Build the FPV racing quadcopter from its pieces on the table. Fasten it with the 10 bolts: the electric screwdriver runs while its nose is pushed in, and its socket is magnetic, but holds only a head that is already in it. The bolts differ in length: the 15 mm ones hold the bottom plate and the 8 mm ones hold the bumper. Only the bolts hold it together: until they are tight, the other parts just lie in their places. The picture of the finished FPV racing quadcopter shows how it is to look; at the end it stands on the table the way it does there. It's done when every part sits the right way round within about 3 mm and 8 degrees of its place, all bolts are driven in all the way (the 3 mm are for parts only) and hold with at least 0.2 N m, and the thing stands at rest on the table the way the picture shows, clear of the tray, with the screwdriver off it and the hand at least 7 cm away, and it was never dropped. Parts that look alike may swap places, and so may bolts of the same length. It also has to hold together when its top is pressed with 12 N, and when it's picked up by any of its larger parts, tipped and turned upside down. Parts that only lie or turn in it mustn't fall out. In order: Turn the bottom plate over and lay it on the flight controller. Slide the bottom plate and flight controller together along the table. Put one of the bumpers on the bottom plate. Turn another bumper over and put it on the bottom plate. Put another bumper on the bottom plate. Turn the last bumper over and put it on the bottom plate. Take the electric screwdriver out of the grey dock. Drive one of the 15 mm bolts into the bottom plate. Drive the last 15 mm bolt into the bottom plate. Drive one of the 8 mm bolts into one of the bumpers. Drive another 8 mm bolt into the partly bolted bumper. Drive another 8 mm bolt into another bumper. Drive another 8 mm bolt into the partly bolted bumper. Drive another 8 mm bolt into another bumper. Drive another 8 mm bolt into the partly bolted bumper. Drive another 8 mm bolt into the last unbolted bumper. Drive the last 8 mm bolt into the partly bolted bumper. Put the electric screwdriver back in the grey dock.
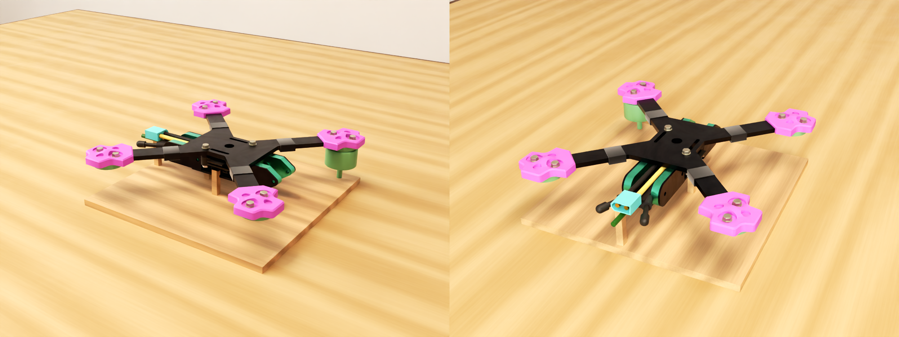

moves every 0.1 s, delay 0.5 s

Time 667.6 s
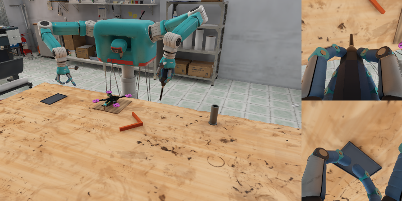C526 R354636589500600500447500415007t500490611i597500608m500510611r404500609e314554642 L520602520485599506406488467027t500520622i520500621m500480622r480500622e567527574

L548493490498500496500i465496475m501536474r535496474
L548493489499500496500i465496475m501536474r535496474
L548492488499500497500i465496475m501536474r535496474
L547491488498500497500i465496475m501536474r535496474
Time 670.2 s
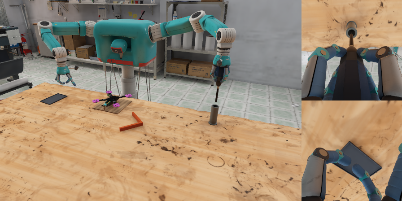C526 R354636589500600500447500415007t500490611i597500608m500510611r404500609e314554642 L586596503500600500406500467027t500520622i520500621m500480622r480500622e569534573

L499530501i465496475m501536474r535496474
L500529501i465496475m501536474r535496474
L500526502500500500500i465496475m501536474r535496474
L500521501i465496475m501536474r535496474
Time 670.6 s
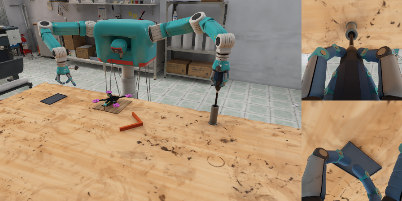C526 R354636589500600500447500415007t500490611i597500608m500510611r404500609e314554642 L586605504500600500406500467027t500520622i520500621m500480622r480500622e569537572

L500515501i465496475m501536474r535496474
L501509501i465496475m501536474r535496474
L501504501i465496475m501536474r535496474
L501501501i465496475m501536474r535496474
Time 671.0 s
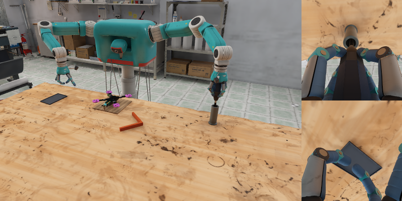C526 R354636589500600500447500415007t500490611i597500608m500510611r404500609e314554642 L586619504500600501406500467027t500520622i520500621m500480622r480500622e568543569

L500499501i465496475m501536474r535496474
Li465496475m501536474r535496474
Li465496475m501536474r535496474
Li465496475m501536474r535496474
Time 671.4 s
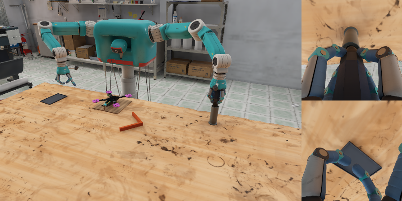C526 R354636589500600500447500415007t500490611i597500608m500510611r404500609e314554642 L586627504500600501406500467027t500520622i520500621m500480622r480500622e567546568

Li465496475m501536474r535496474
Li465496475m501536474r535496474
Li465496475m501536474r535496474
L500498501t500484492i476498487m501524487r524498487
Lt500497499i495499499m500505499r505499499
Lt500501500i501500500m500499500r499500500
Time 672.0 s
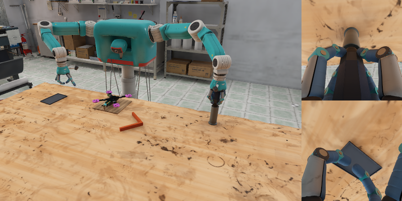C526 R354636589500600500447500415007t500490611i597500608m500510611r404500609e314554642 L586627504500600501406500467027t500520621i520500621m500480622r480500622e567546568

Lt500502500i502500500m500498500r498500500
Lt500503499i503500499m500497499r497500499
L500499501t500506500i505500500m500493500r493500500
Lt500516501i516500500m500483500r483500500
Lt500523502i523500501m500477501r477500501
Lt500522501i523500501m500477501r477500501
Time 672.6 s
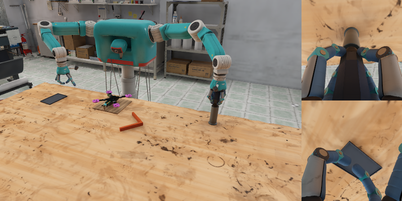C526 R354636589500600500447500415007t500490611i597500608m500510611r404500609e314554642 L586627504500600501406500467032t500522622i523500622m500477623r478500623e567546568

Lt500515500m500485500r484500500
hold
hold
Li502500500r498500500
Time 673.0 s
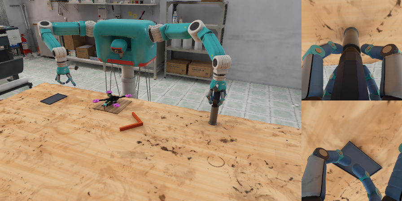C526 R354636589500600500447500415007t500490611i597500608m500510611r404500609e314554642 L586627504500600501406500467052t500533623i532500622m500468623r468500623e567546568

Lm500499500
hold
hold
L500497501
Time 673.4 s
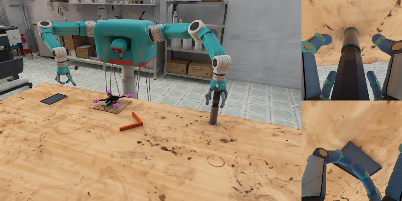C526 R354636589500600500447500415007t500490611i597500608m500510611r404500609e314554642 L586627504500600501406500467089t500551623i551500623m500449623r449500623e567546568

L500495500
L501489500
L501478501e500488503
L501466502
L500458501
L500454500
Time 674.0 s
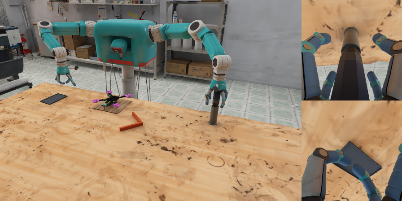C526 R354636589500600500447500415007t500490611i597500608m500510611r404500609e314554642 L586627504500600501406500467090t500552623i552500623m500449623r448500623e567546568

L500454500
L500459500
L500470501
L501481501
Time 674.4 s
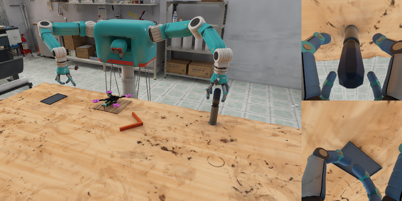C526 R354636589500600500447500415007t500490611i597500608m500510611r404500609e314554642 L586614504500600501406500467090t500552623i552500623m500449623r448500623e568540571

hold
L500496500
hold
L500498501
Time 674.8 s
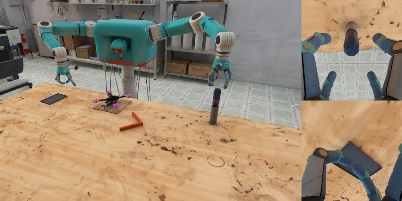C526 R354636589500600500447500415007t500490611i597500608m500510611r404500609e314554642 L586598504500600501406500467090t500552623i552500623m500449623r448500623e569535573

hold
hold
hold
hold
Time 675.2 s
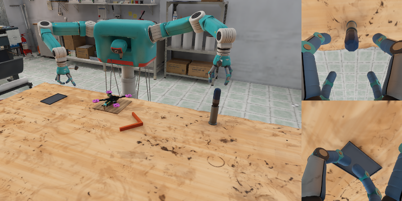C526 R354636589500600500447500415007t500490611i597500608m500510611r404500609e314554642 L586596504500600501406500467090t500552623i552500623m500449623r448500623e569534573

hold
hold
hold
hold
hold
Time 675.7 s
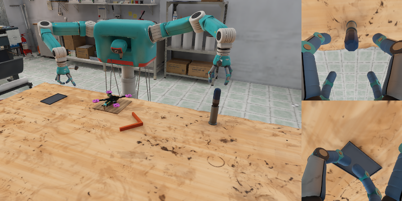C526 R354636589500600500447500415007t500490611i597500608m500510611r404500609e314554642 L586596504500600501406500467090t500552623i552500623m500449623r448500623e569534573

hold
hold
hold
hold
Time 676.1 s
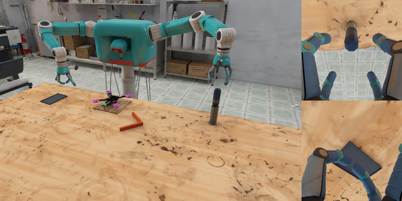C526 R354636589500600500447500415007t500490611i597500608m500510611r404500609e314554642 L586596504500600501406500467090t500552623i552500623m500449623r448500623e569534573

done
